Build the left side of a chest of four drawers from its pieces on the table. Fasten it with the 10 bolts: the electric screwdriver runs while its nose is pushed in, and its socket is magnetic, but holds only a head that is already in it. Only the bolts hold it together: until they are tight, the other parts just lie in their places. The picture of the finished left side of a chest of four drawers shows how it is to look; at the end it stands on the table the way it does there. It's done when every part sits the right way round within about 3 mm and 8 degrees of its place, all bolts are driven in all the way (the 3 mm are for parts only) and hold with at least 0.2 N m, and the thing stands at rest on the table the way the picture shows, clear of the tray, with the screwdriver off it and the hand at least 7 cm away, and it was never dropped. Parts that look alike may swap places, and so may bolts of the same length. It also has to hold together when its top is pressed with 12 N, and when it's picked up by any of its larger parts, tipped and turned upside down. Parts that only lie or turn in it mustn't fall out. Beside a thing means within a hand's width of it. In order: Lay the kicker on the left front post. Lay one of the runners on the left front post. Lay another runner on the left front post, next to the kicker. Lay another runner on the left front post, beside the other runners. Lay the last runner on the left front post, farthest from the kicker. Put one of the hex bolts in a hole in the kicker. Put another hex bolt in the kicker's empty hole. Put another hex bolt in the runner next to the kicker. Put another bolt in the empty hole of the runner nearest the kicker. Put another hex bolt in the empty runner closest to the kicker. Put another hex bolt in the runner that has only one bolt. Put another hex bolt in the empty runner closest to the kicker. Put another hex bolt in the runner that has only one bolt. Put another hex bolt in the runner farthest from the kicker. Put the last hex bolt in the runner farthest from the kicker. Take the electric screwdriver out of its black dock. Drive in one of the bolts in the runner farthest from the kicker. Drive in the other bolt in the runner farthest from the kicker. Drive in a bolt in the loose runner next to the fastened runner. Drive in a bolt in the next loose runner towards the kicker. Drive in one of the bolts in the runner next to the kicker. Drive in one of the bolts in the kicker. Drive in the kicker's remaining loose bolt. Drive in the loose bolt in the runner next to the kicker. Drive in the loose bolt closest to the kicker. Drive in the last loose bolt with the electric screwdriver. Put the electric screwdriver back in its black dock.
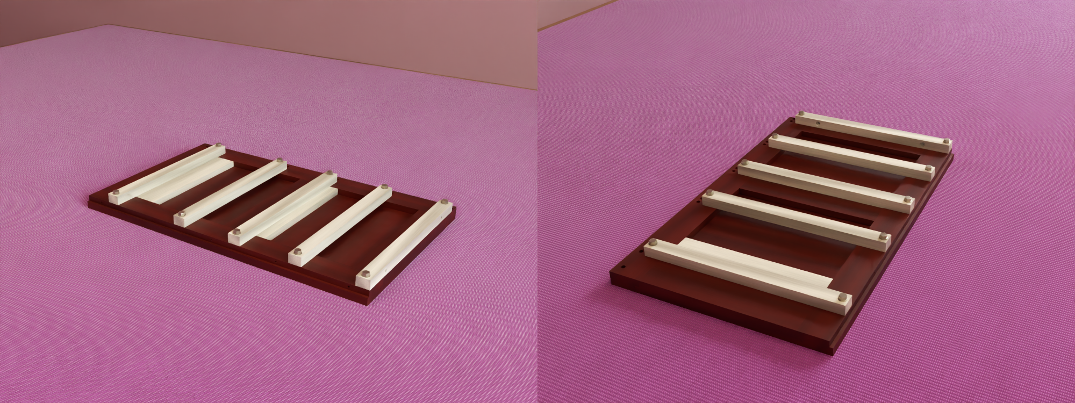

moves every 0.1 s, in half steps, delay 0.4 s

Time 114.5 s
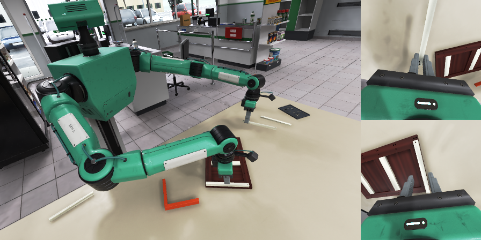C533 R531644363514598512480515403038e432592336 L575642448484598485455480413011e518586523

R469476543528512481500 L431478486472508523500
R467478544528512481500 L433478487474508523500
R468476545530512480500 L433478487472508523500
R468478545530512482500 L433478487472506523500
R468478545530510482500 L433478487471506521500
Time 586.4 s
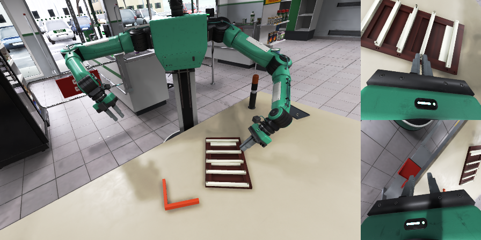C533 R409615444541591500591459501033e337544520 L558651406430572495496503600006e628583492

hold
L501500502
hold
L501502502
L501504502
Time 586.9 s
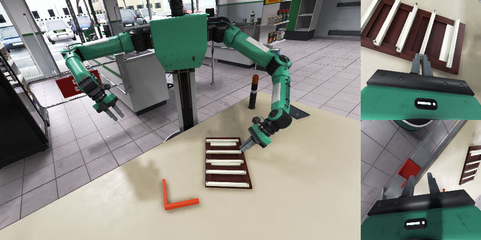C533 R409615444541591500591459501033e337544520 L558652406430572495496503600006e627584492

L501506502
L501498502
hold
L501498502
hold
hold
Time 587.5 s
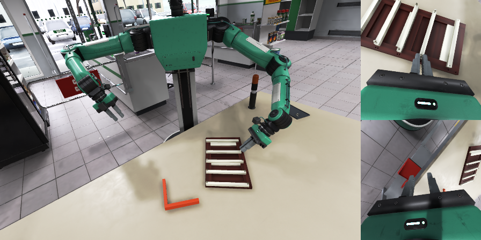C533 R409615444541591500591459501033e337544520 L558652406430571495496503600006e627584492

hold
hold
hold
hold
hold
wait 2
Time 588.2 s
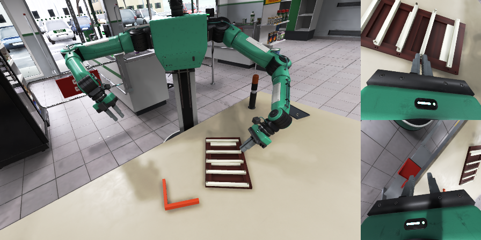C533 R409615444541591500591459501033e337544520 L558652406430572495496503600006e627584492

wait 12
L500496500
hold
hold
hold
hold
L499500503
hold
L501500502
L501500502
L501502502
L501502502
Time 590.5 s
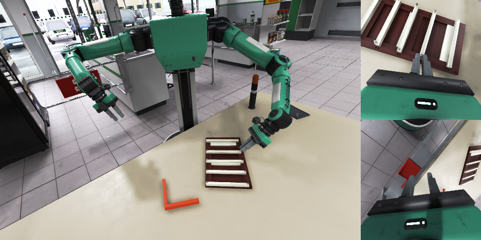C533 R409615444541591500591459501033e337544520 L558652406430572495496503600006e627584492

L501502502
hold
hold
hold
hold
